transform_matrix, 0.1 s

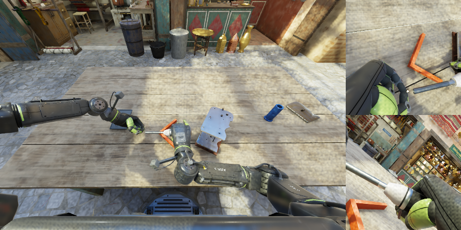R 417 -15 92, 63 0 -77, 77 10 63, 0, tips 15 42 122, 21 48 125, 4 45 122, -12 47 122, -27 89 109. L 406 144 83, -58 -65 -49, -76 22 62, 0, tips 18 -39 106, 19 -52 108, 7 -45 63, -10 -43 56, -22 -42 51. Base. Head 0 50. Camera 99 1 586, 64 0 -77, 0 -100 0
right matrix: -0.077 0.770 0.634 0.417 0.995 0.101 -0.003 -0.015 -0.066 0.631 -0.773 0.092; gripper: 0.000; thumb: 0.015 0.042 0.122; index: 0.021 0.048 0.125; middle: 0.004 0.045 0.122; ring: -0.012 0.047 0.122; little: -0.027 0.089 0.109
left matrix: 0.293 -0.758 -0.584 0.406 -0.732 0.215 -0.646 0.144 0.615 0.616 -0.492 0.083; gripper: 0.000; thumb: 0.018 -0.039 0.106; index: 0.019 -0.052 0.108; middle: 0.007 -0.045 0.063; ring: -0.010 -0.043 0.056; little: -0.022 -0.042 0.051
base: 0.000 0.000 0.000
head: 0.001 0.872

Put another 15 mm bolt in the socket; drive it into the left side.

right matrix: -0.077 0.771 0.632 0.417 0.995 0.101 -0.002 -0.015 -0.065 0.629 -0.775 0.093; thumb: 0.023 0.065 0.112; index: 0.018 0.022 0.110; middle: 0.004 0.043 0.121
left matrix: 0.292 -0.759 -0.582 0.404 -0.732 0.215 -0.647 0.142 0.616 0.615 -0.492 0.081; thumb: 0.018 -0.043 0.104; index: 0.020 -0.047 0.104
